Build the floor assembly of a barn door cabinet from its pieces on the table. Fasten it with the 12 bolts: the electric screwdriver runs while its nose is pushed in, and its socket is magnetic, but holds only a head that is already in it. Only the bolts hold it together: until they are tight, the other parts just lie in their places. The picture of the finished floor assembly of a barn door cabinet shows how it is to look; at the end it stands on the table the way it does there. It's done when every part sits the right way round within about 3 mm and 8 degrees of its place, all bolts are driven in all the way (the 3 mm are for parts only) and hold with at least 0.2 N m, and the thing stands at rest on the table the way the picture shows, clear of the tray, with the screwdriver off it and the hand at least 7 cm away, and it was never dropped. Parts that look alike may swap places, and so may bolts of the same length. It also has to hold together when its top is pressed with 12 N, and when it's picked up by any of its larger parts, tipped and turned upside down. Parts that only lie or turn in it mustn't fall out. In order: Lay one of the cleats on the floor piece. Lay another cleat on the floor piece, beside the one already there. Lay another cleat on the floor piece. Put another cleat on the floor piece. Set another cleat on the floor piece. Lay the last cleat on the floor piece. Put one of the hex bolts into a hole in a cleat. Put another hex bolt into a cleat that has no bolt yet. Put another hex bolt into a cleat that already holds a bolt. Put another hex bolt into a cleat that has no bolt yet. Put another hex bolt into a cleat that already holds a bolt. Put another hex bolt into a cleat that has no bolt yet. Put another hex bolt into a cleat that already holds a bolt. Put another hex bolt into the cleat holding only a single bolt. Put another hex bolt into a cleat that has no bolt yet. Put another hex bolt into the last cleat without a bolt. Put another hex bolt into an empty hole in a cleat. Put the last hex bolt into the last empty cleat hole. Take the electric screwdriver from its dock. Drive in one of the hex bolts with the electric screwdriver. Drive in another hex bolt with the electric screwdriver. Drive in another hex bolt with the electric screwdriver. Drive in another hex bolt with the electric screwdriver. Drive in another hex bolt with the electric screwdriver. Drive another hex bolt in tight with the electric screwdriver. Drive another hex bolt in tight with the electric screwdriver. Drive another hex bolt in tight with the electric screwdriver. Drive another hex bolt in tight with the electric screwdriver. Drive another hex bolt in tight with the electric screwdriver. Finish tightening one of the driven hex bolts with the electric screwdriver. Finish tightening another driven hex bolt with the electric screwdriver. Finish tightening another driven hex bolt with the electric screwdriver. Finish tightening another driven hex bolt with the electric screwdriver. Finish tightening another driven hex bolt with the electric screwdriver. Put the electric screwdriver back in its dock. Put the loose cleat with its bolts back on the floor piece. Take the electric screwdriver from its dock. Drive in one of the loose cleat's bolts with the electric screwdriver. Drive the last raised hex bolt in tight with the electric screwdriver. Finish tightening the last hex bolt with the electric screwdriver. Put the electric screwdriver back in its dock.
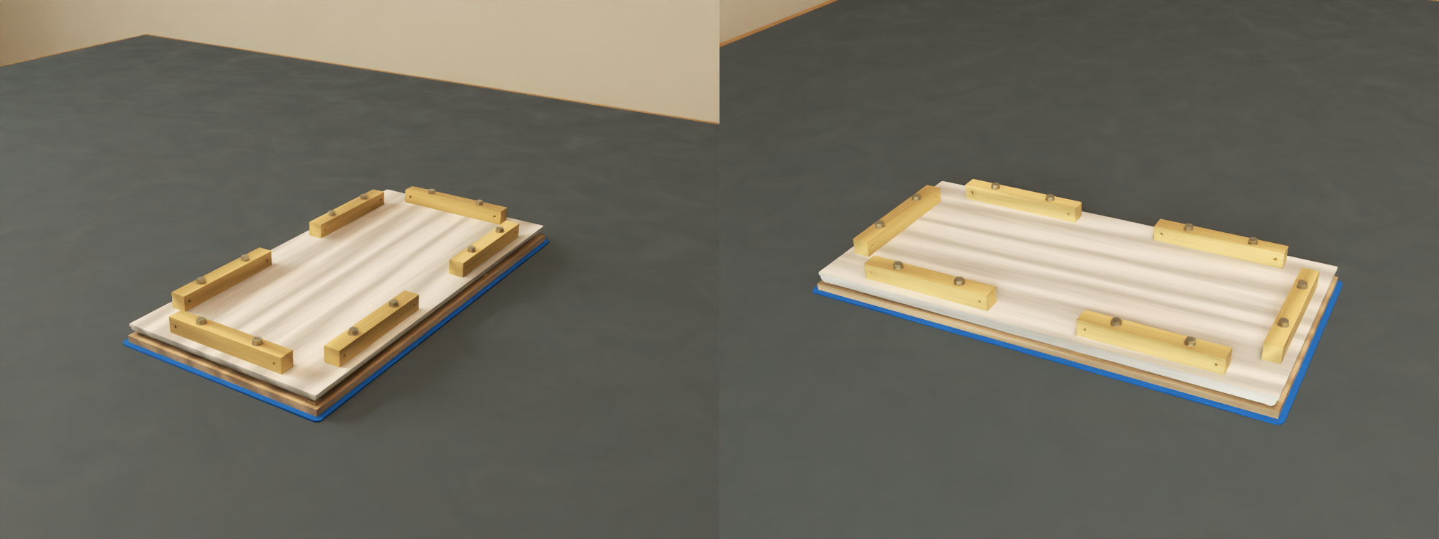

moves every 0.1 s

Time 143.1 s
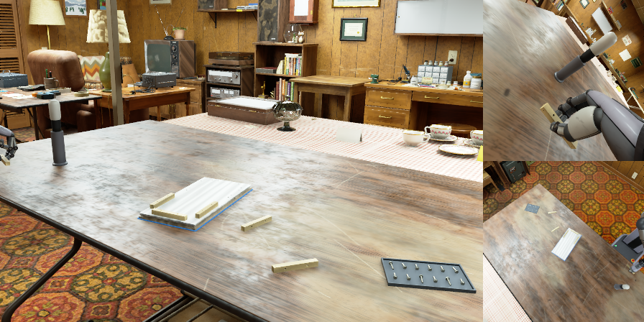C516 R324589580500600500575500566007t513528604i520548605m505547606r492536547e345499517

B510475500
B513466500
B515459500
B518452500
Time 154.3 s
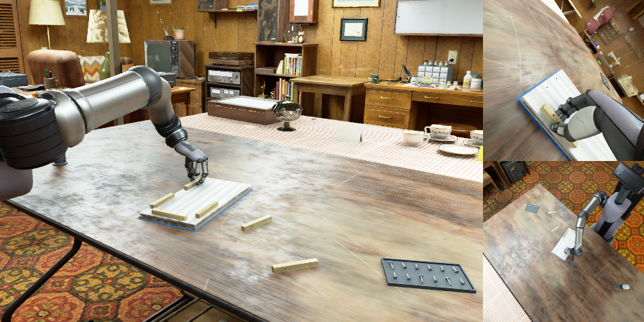C516 R468599560500600500592500460007t513528604i520548605m506547606r492536547e446526499

Rt500502500i500499500m500499500
Rt500499500i500501500m500501500
Rt500498500i500503500m500503500
R499500500t500497500i500504500m500504500
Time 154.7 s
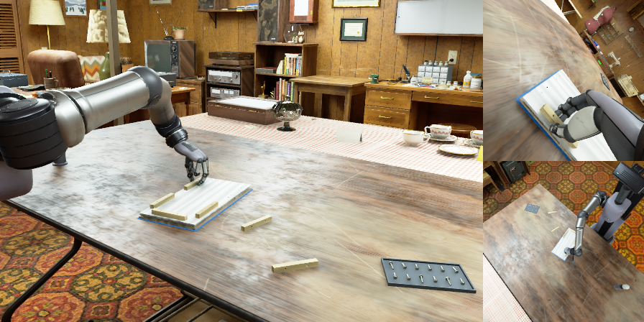C516 R468599560500600500592500460011t512526605i520550605m505548606r492536547e446526499

Rt500496500i500505500m500506500
Rt500494500i500508500m500512500r500499504
Rt500496499m500512499
Rt500498500m500510499r500499505
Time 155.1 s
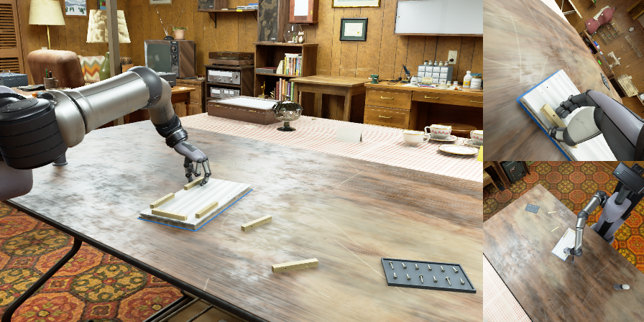C516 R468599560500600500592500460026t512520604i520557605m505560605r492535551e445526499

Rm500504500r500499504
R499498500i500501500m500498500r500499504
R500494500i500501500m500496501
R502488499
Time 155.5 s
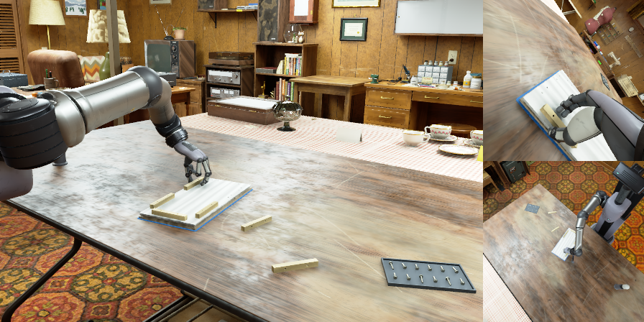C516 R468599561500600500592500460027t512520605i520558605m505560605r492534555e445526499

R507479497
R513472494
R516471493
R515475492
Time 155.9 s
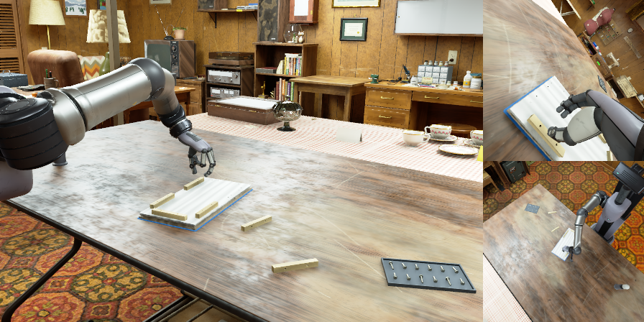C516 R472591559500600500592500460026t512520605i520559605m505559606r492534555e447522497

R510484494
hold
R501496499
hold
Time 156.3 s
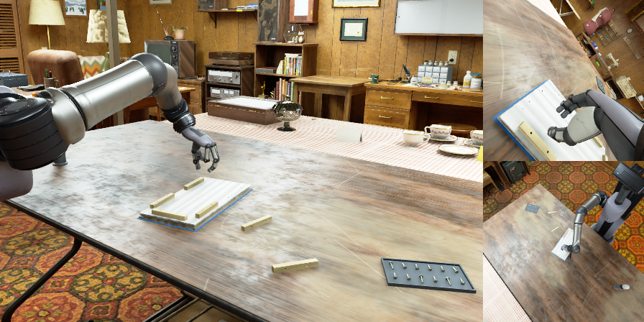C516 R474588558500600500592500460026t512520605i520559605m505559606r492534555e449519495

hold
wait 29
R499498499499500500500
R500495496498501499500
R502491491495502498500
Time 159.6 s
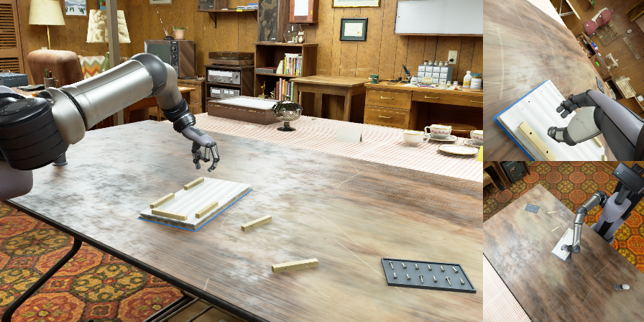C516 R474587558500600499592500460026t512520605i520559605m505559606r492534555e449519495

R506485482492505497500
R511481472489506496500
R516482460487507495500
R520485451487507495500
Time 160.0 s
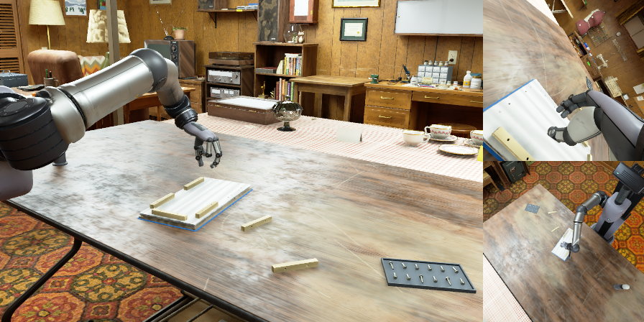C516 R477583550503599489589492456026t512520605i520559605m505559606r492534555e450516493

R522492445487507496500
R524496443488506497500
R524500441489505498500
R525502441490505498500
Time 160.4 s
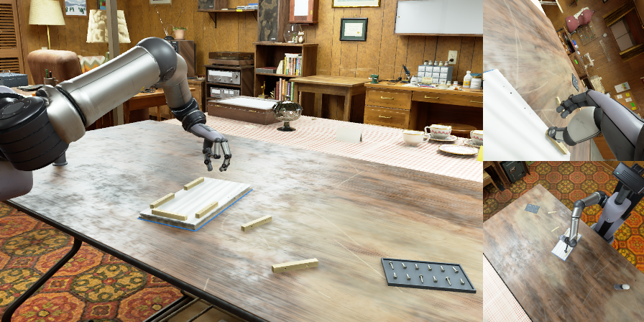C516 R484581533506597476586483451026t512520605i520559605m505559606r492534555e456511485

R525504441490504498500
R525505442490504498500
R524507442490504498500
R523509441491504498500e515493473
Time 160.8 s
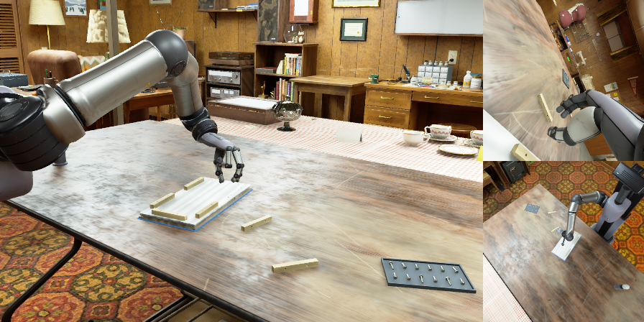C516 R493583514506594466583476450026t512520605i520559605m505559606r492534555e463508476

R523510441490504499500
R523512442490504499500
R523514443489504499500
R523517445488504499500
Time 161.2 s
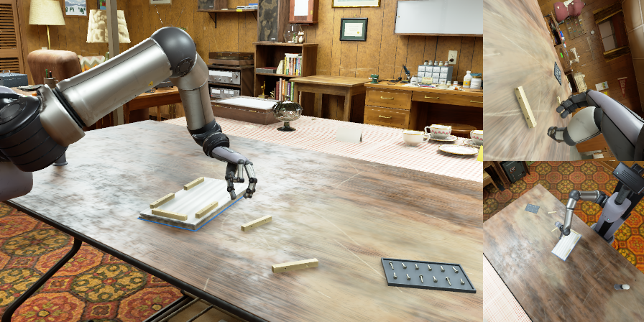C516 R500586495506590456581470449026t512520605i520559605m505559606r492534555e467507468

R521520448487504499500
R518521453486504499500
R513519464487504500500
R509515476490503500500
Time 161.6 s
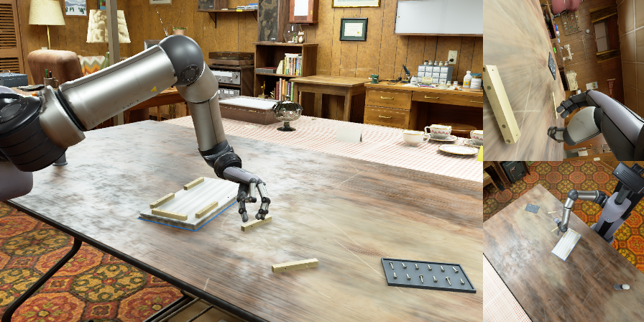C516 R506593480504583444578462450026t512520605i520559605m505559606r492534555e470510465

R505509487493502500500
hold
R500501498
hold
